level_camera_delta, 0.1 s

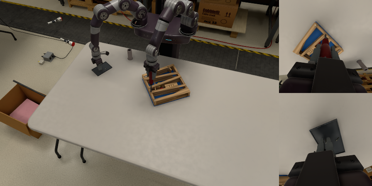R -384 1338 1333, 0 100 0, -49 0 87, 10. L 34 1149 1054, -2 100 -2, -78 0 63, 34. Base. Camera 1372, -3 78 62, 100 4 0

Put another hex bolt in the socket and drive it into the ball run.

R499514499500500500501 L501496500500500500491 B500500500
